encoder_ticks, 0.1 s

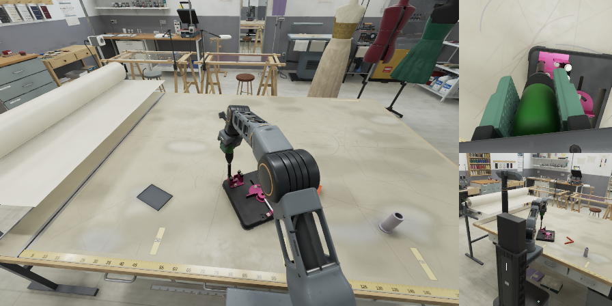R joints -20 44 58 9 60 153, 652 239 1008, 23 23 -95, 69 -72 0, 36. Torso joints 465. Base. Camera 26 175 1502, 76 7 -64, 9 -100 0
1823,2554,2713,2148,2729,3786,36,465,0,0,2048

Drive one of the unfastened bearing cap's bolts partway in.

1824,2528,2709,2145,2760,3791,27,465,0,0,2048
